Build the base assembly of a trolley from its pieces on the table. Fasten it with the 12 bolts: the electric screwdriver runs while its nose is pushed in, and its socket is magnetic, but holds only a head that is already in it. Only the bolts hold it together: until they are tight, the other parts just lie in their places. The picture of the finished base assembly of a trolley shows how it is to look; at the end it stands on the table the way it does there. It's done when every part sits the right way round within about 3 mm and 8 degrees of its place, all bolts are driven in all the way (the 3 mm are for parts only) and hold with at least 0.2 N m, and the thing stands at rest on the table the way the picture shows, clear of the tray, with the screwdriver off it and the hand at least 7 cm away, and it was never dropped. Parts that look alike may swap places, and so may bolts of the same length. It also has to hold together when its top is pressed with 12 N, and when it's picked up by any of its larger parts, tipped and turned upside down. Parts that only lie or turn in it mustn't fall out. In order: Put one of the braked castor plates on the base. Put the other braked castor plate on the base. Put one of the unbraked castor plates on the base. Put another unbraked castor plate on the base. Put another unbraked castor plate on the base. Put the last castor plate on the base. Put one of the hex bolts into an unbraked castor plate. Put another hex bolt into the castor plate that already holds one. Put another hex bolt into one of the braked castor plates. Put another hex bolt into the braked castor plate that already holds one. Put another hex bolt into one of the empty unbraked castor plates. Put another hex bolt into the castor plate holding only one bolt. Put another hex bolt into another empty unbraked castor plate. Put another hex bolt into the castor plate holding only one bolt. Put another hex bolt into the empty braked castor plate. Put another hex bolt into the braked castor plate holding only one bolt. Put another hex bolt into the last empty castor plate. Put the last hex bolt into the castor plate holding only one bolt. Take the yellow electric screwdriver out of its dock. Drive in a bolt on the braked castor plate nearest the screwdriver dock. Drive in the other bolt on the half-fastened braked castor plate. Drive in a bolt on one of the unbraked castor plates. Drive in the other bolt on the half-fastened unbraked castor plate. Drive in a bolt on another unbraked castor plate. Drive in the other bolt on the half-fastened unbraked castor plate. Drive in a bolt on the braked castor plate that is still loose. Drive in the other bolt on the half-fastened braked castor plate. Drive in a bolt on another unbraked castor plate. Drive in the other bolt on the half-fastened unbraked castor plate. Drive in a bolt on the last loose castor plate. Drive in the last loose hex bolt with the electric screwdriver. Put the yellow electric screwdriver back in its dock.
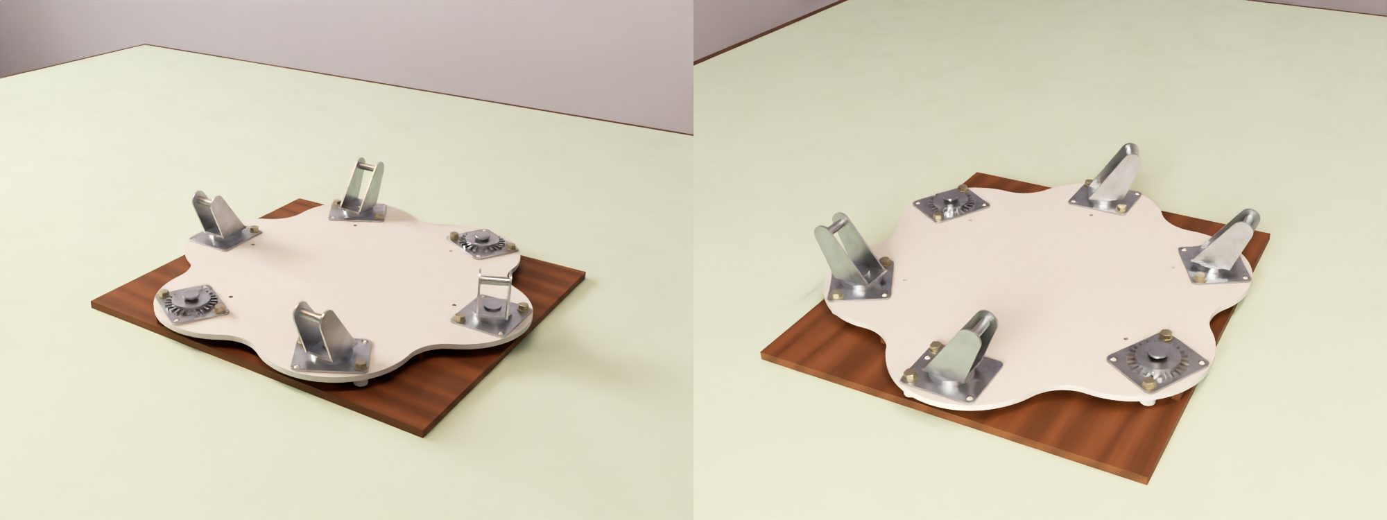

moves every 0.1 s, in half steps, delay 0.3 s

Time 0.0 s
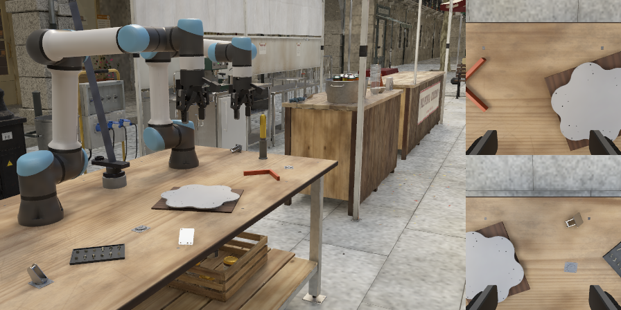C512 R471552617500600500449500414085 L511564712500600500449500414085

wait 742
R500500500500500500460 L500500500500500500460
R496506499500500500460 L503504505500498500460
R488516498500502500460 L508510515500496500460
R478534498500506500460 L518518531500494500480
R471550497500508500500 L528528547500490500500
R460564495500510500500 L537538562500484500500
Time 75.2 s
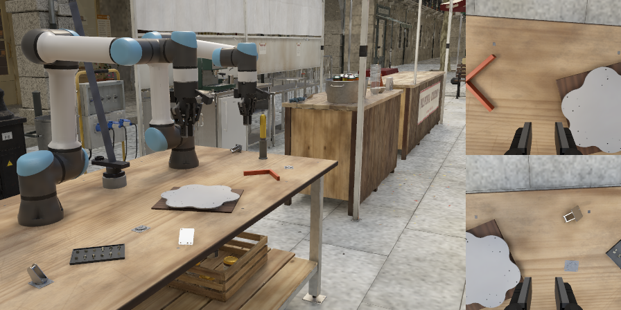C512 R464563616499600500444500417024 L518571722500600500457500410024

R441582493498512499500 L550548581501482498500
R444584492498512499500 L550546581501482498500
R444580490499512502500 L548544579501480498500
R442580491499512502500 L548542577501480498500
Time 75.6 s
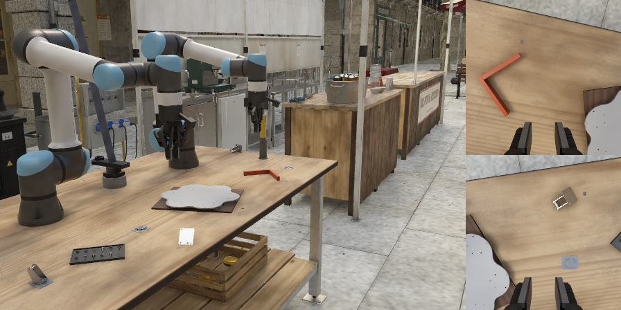C512 R452581614500600500437500422024 L529582739499600500470499405024

R441582493498512499500 L550544578501482498500
R445580494498512499500 L548546579501482498500
R450578495499512502500 L547548584501482498500
R460572495499510502500 L546546582501482498500
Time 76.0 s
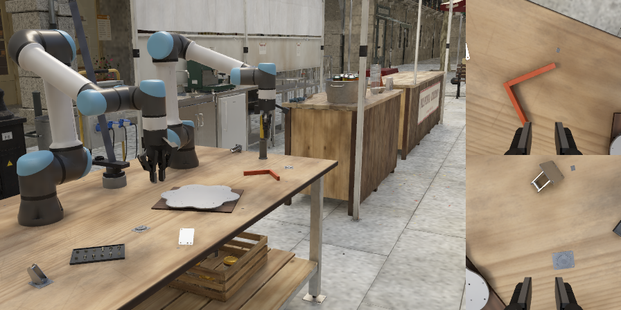C512 R439600613500600500430500429024 L540592756499600499484499401024

R470564498500506500500 L547544581501482498500
R483548499 L547544578501482498500
R493530499 L547546578501480498500
R497512500 L547548575501482498500
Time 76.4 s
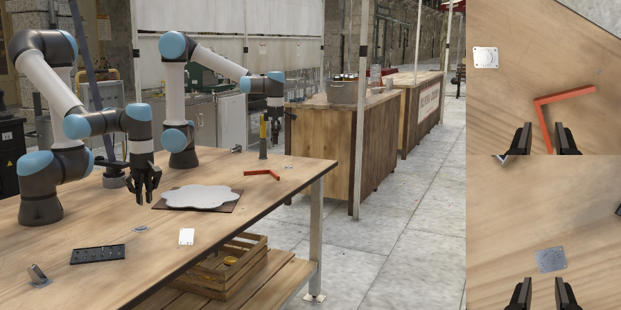C512 R428617612500600500424500435024 L551602774499600499498499400024

L546552570501484498500
R500500500500502500500 L541552557501486498500
L531548544501488498500
L519534527
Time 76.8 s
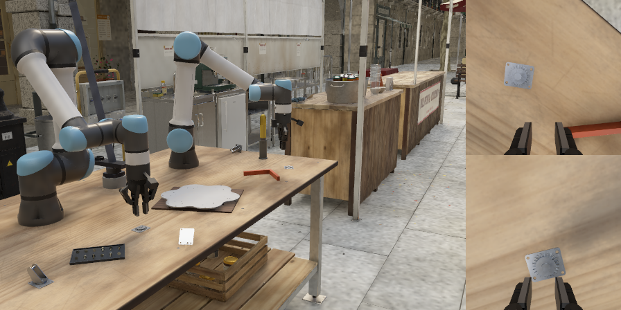C512 R426624611500600500423500436024 L561612791500600499512499401024

L509524510
L504512501
hold
hold
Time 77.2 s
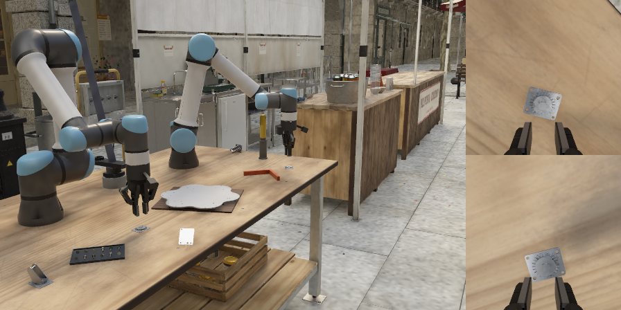C512 R426624611500600500423500436024 L568622801500600499520499402024

L500500500
hold
hold
hold
hold
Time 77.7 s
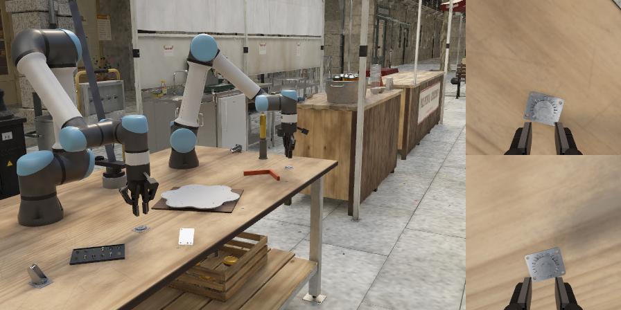C512 R426624611500600500423500436024 L568624801500600500520500402024

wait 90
R500502500500500500495 L500502500500498500495
R500506500 L500506500
R498512499 L500512500
R497518500 L500520500
R497526500 L500526500
R498532499 L500534500
R501532498 L500534497
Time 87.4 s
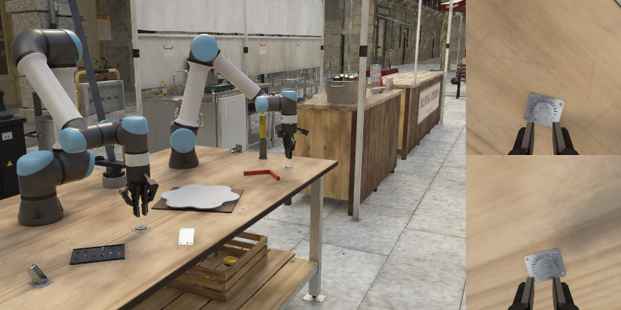C512 R426625611500600500423500436019 L568625801500600500521500402019

R501528498 L500530497
R498522499 L498520499
R497514500 L500512500
R500506500 L500508500
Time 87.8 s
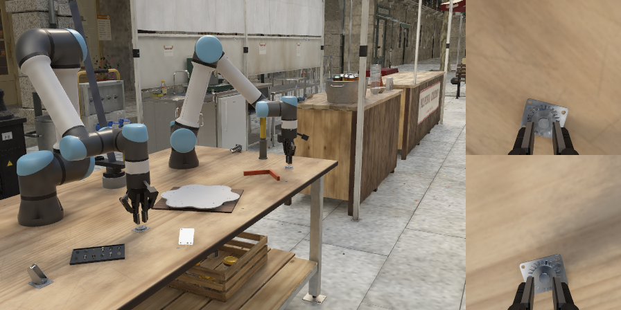C512 R426632611500600500423500436019 L568632801500600500521500402019

R500502500
hold
hold
hold
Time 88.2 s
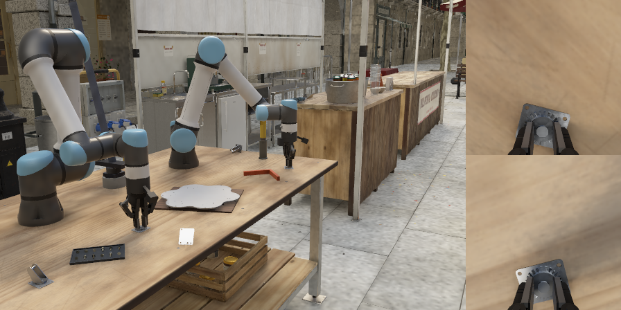C512 R425635611500600500423500436019 L568635801500600500521500402019

hold
L500502500500500500496
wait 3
L500502500500500500497
L500502500500500500495
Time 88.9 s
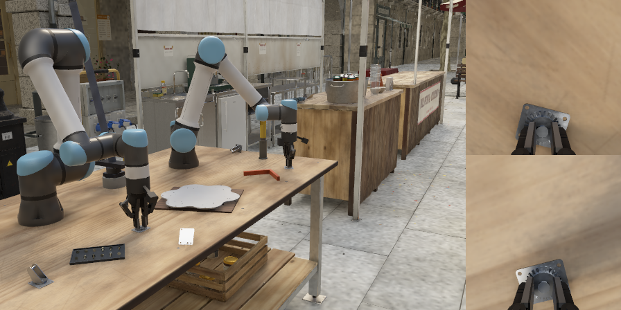C512 R425635611500600500423500436019 L568635801500600500521500402015

hold
L500502500500500500495
hold
L500502500500500500504
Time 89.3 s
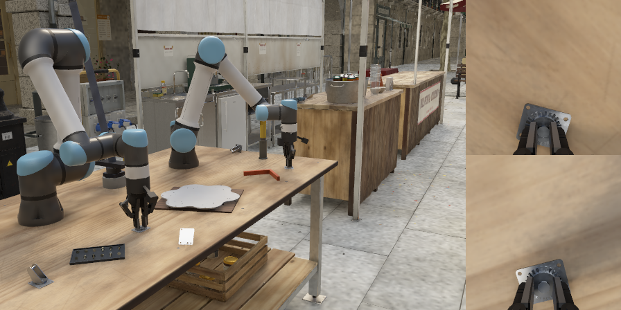C512 R425635611500600500423500436019 L568635801500600500521500402012

L500498500
L500490500
L502478501
L502466501
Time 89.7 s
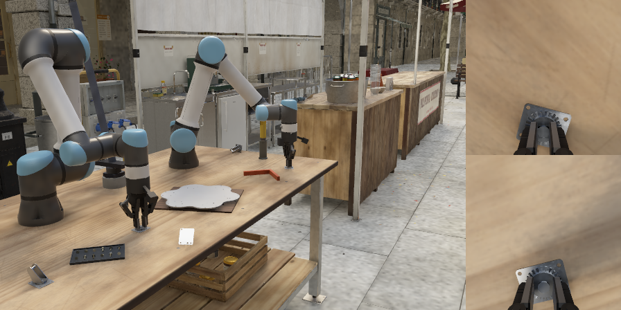C512 R425635611500600500423500436019 L568635801500600500521500402011

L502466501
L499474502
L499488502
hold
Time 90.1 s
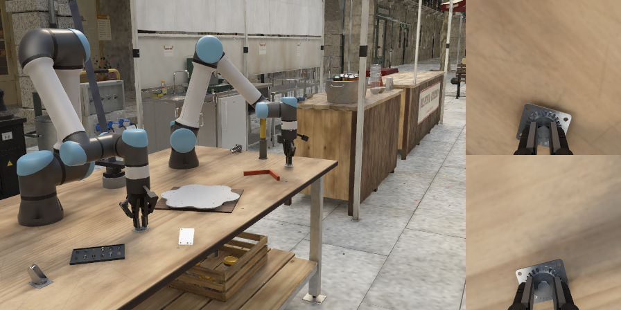C512 R425635611500600500423500436019 L568631801500600500521500402011

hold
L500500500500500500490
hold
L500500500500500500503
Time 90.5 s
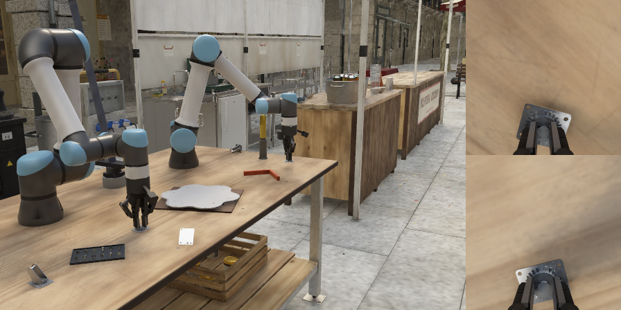C512 R425635611500600500423500436019 L568627801500600500521500402012

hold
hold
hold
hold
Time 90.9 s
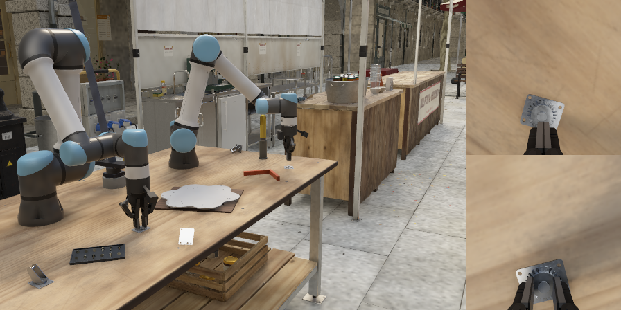C512 R425635611500600500423500436019 L568627801500600500521500402003

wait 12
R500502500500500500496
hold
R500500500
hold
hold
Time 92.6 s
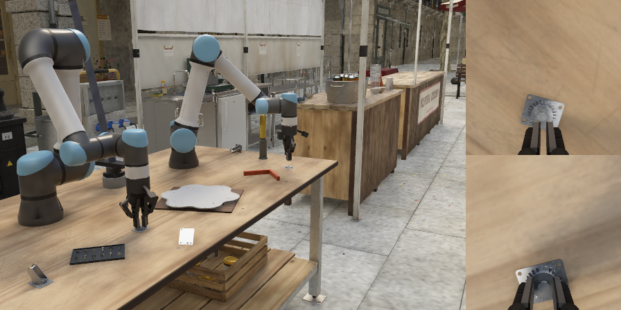C512 R425635611500600500423500436017 L568627801500600500521500402006

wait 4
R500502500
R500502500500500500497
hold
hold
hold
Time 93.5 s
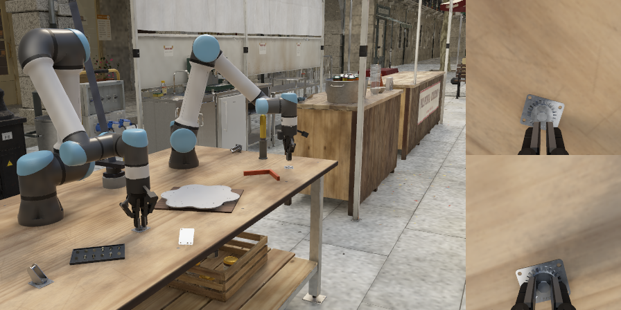C512 R425635611500600500423500436015 L568627801500600500521500402006

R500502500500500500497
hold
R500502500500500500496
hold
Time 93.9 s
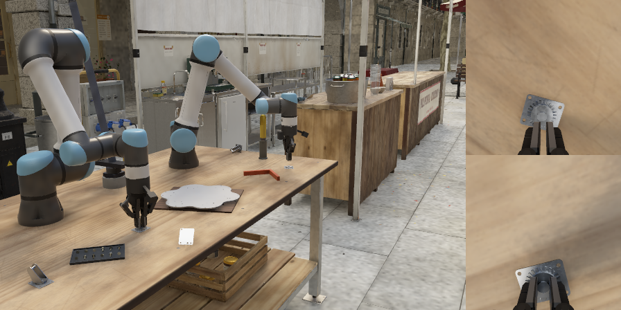C512 R425635611500600500423500436012 L568627801500600500521500402006

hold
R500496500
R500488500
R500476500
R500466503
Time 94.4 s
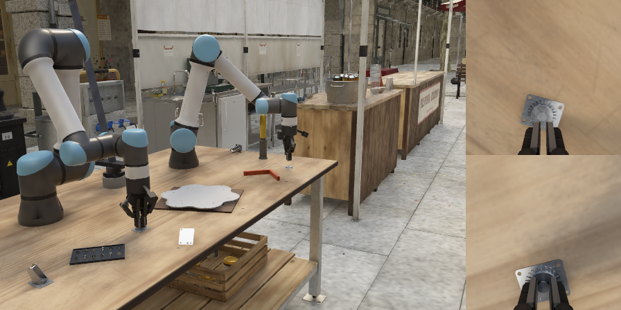C512 R425635611500600500423500436011 L568627801500600500521500402006

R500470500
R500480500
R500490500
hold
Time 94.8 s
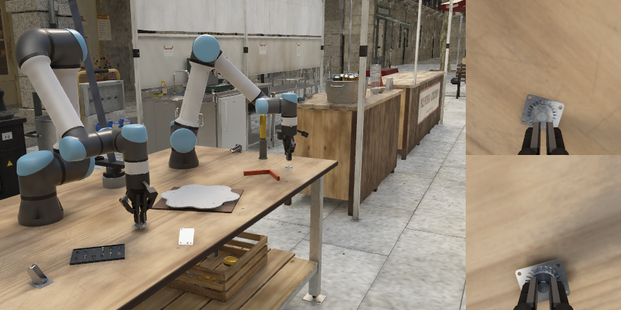C512 R425630611500600500423500436011 L568627801500600500521500402006

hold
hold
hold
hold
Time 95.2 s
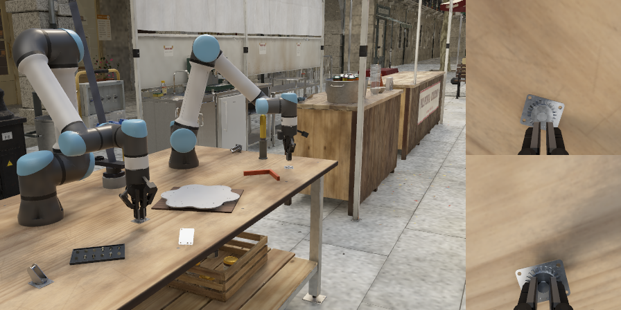C512 R425628611500600500423500436011 L568627801500600500521500402006

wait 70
L500500500500500500515
hold
hold
hold
hold
hold
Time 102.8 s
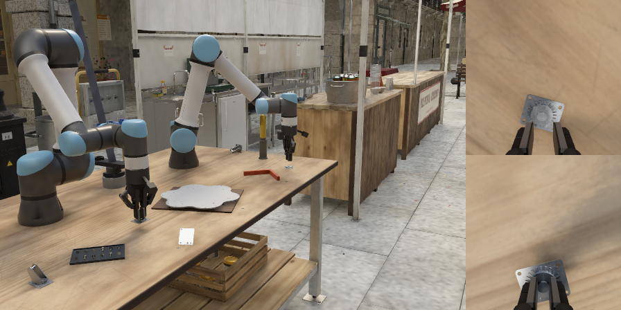C512 R425628611500600500423500436011 L568627801500600500521500402020

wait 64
R500500500500502500500 L500500500500500500503
R504498511500510500500 L500502500
R509494523500522500500 L500504500500500500497
R521490544500540500500 L500510503500502500500
R531488562500560500500 L499514504
R536484579500574500500 L499520504
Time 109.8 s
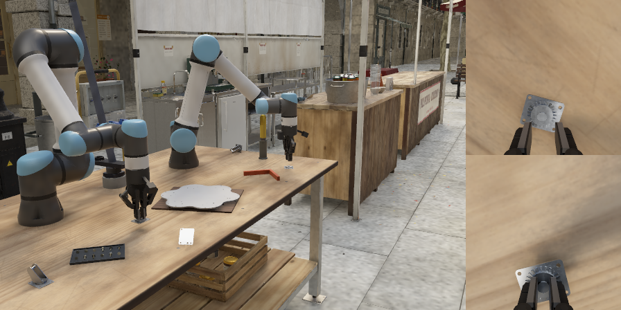C512 R426627612500600500421500439011 L568627801500600500521500402024

R539482590501584498500 L502524501
R539478590501588498500 L500522500
R539476587503588500500 L499518502
R539480590503588500500 L500512500
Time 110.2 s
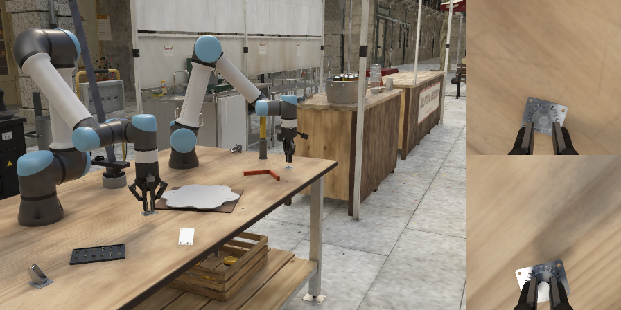C512 R432625625500600499403499477011 L568630802500600500520500402019

R538486589503586500500 L501508498
R534494581501578498500
R527506567501564498500
R518518547501544498500 L500500500
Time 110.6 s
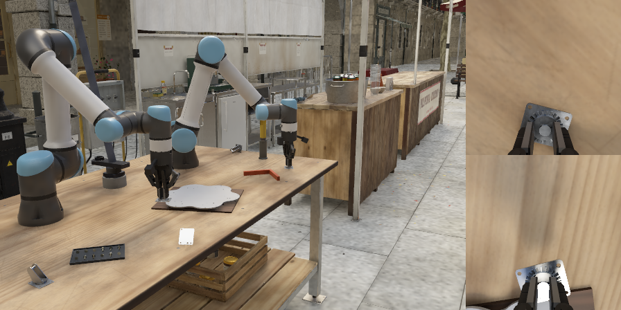C512 R441620644499600499409500542011 L568635802500600500520500402019

R511524527503526500500
R503524513
R499518504501502498500
hold
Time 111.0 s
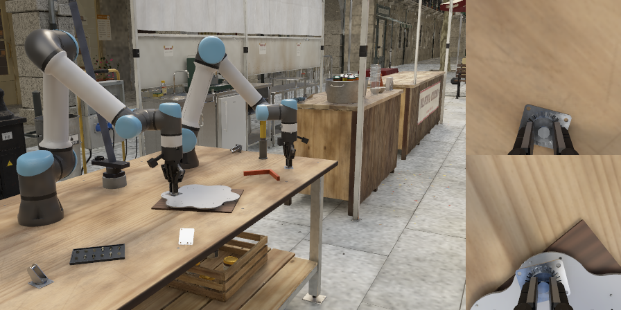C512 R447621659499600499440501580011 L569635802500600500520500402019

R500502500
hold
hold
hold
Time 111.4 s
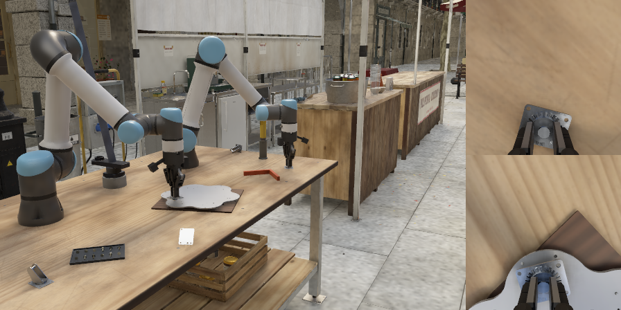C512 R448625661500600500444500583011 L569635802500600500520500402019

hold
L500500500500500500497
hold
L500500500500500500493
hold
L500500500500500500497
hold
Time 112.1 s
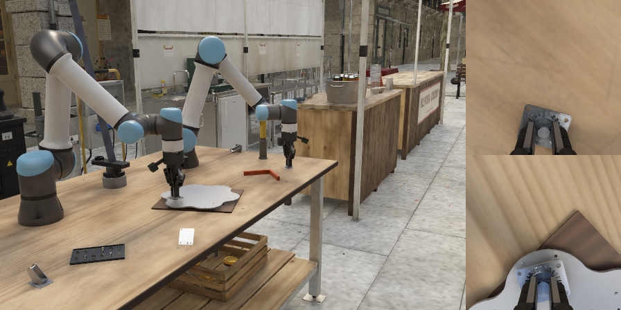C512 R448625661500600500444500583011 L569635802500600500520500402012

L500500500500500500496
hold
hold
L500494500
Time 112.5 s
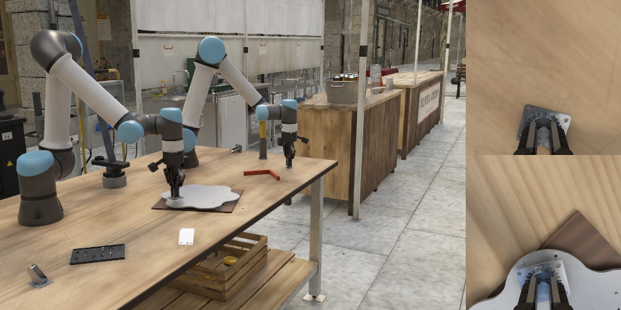C512 R448625661500600500444500583011 L569635802500600500520500402011

L500486500
L500476500
L498470499
L498470499
L498476499
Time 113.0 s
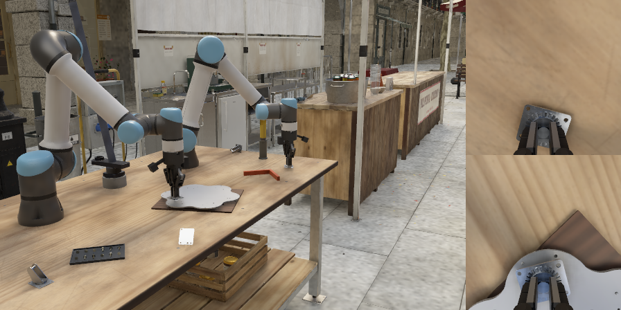C512 R448625661500600500444500583011 L569633802500600500520500402011

hold
L500496500
hold
hold
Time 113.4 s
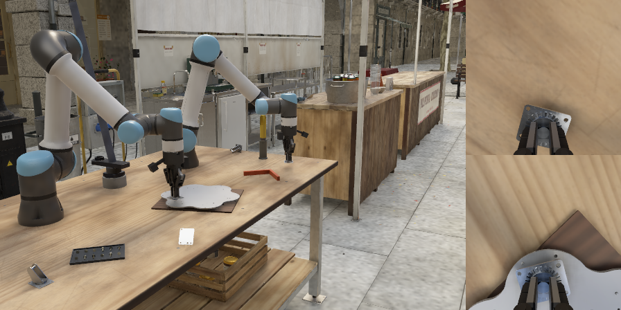C512 R448625661500600500444500583011 L568627802501600500520500402011

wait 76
R501504498
R500508497
R497512497
R498516499500502500500
R498518499
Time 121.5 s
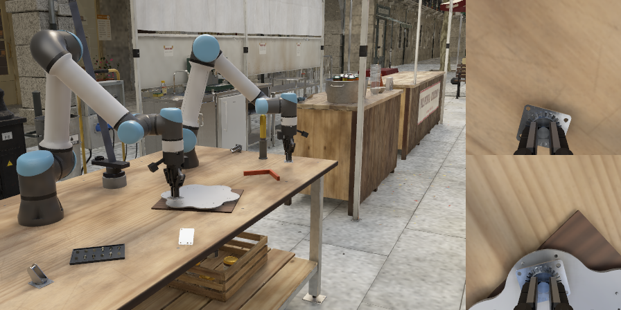C512 R448625661500600500444500583011 L568627802500600500520500402011

R498518499
R500512500
R502506501
R502504501
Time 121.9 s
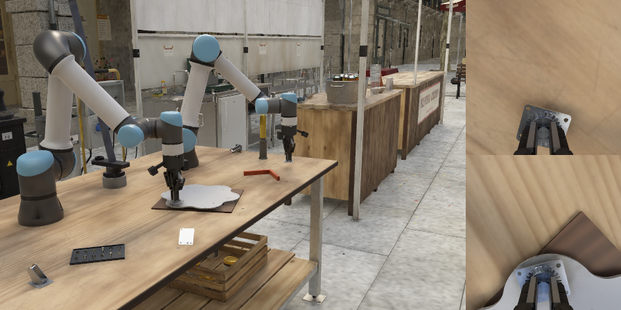C512 R447629660499600500444500583011 L568627802500600500520500402011

R500504500
R498504499
R501504498
R501504498500500500500
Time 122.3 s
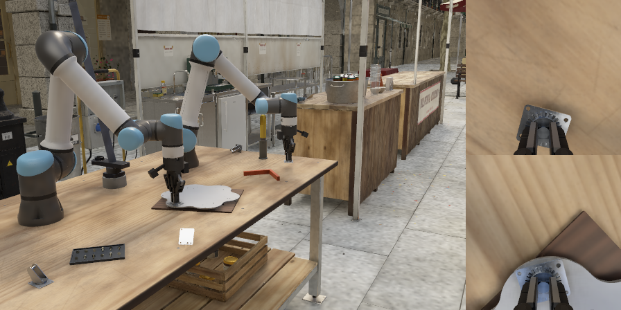C512 R448630660500600500444500583011 L568627802500600500520500402011

hold
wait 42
R501504498500500500514 L498500499
R501504498500500500504 L492498491500498500500
L485496480500496500500
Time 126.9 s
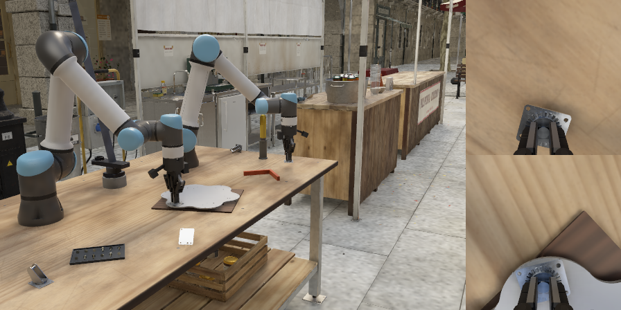C512 R448631660500600500444500583011 L568627802500600500520500402011

R498504499500500500496 L473496464500490500500
R500504500 L460498448500484500500
R498496499 L444494433500480500500
R497488497 L436492423500480500500
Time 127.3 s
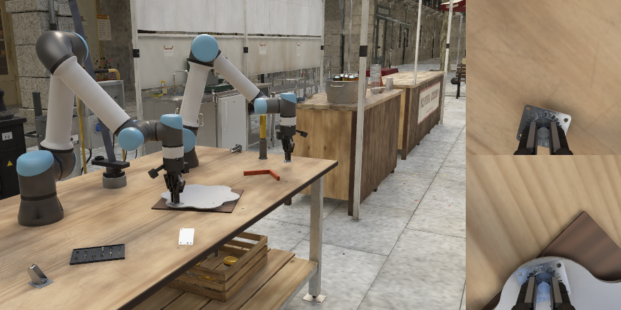C512 R448631660500600500444499583016 L566627799500600500522500402011

R492478485500502500500 L432490422500480500500
R484472469500506500500 L431492424499478502500
R477474447500510500500 L435492425499478502500
R469480428500512500500 L435490422499478502500
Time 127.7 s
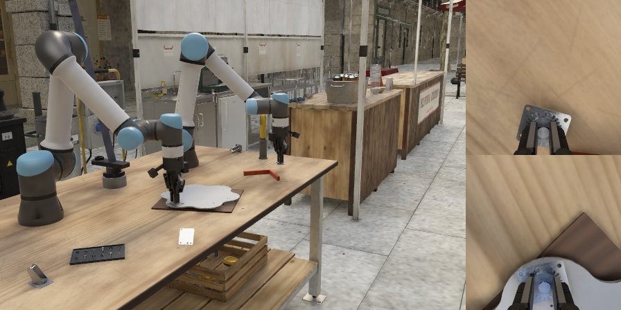C512 R447630660499600500444499583019 L555626786501600501535500406011

R459490414500512500500 L437488422499478502500
R453494409499514502519 L440490422499478502500
R450494407499516502500 L440492422499478502500
R452494408499514502500 L439492423499478502500
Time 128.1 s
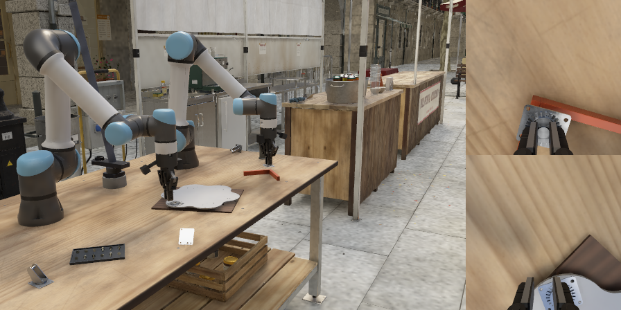C512 R442624649500600501450499587019 L540624769501600501550500414011

R457496407499514502500 L438492425500478500500
R459496406497516500500 L433494421498478499500
R455496408497516500500 L435494422497478500500
R451492409499514502500 L436492423499478502500
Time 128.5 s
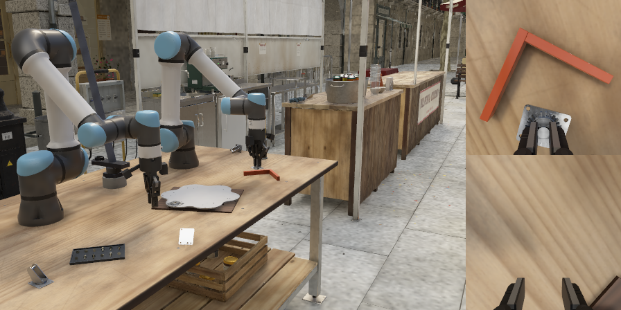C512 R431623629500600501459499591039 L526622753500600501564501423011

R450494407499514502500 L436490423499478502500
R452496408499514502500 L438490425499478502500
R453498409497516503500 L436494423499480502500
R456496409497516503500 L439498423499480502500
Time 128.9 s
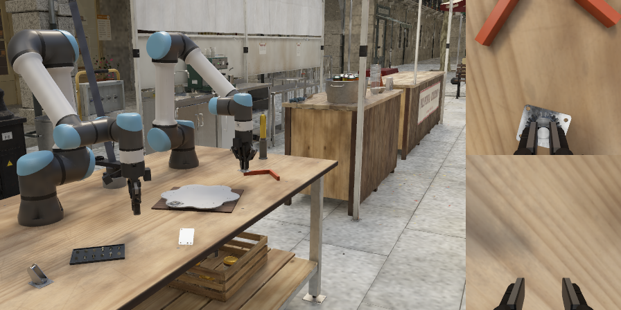C512 R421622609500600501470499595039 L511621736501600501577500436011

R456494409499516502500 L445502431497480500500
R458490410497514500500 L455508444497484500500
R456490409497514500500 L471518460499490502500
R456490409499514502500 L486526476500494500500
